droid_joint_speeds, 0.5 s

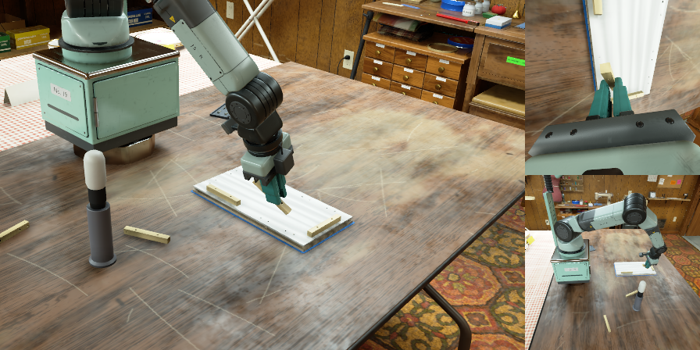R joints 29 62 33 92 -16 36 -5, 518 -14 84, -1 35 -94, -12 93 35, 10. Camera 1155 -823 655, -57 68 -46, 75 66 5

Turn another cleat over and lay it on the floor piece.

[-0.21, -0.15, -0.17, 0.55, 0.03, -1.19, 0.18, 1.00]
